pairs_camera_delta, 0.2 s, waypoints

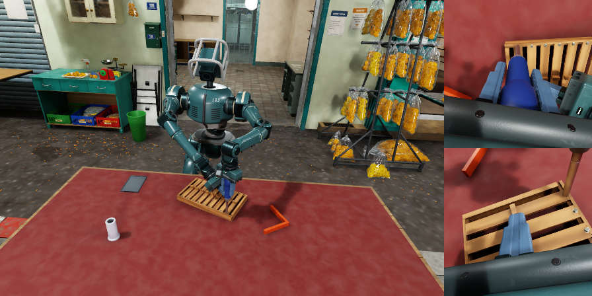R 31 239 1286, 64 75 -15, -59 36 -72, 0. L 26 189 1159, -4 89 45, -72 -34 61, 35. Base. Camera 1625, 3 -88 -47

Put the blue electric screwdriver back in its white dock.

R: position x=+0 y=+4 z=+4 rotation rx=+0.5 ry=-0.3 rz=+0.3 | L: position x=+0 y=-4 z=-2 rotation rx=+0.4 ry=+0.0 rz=+0.0 grip=-35
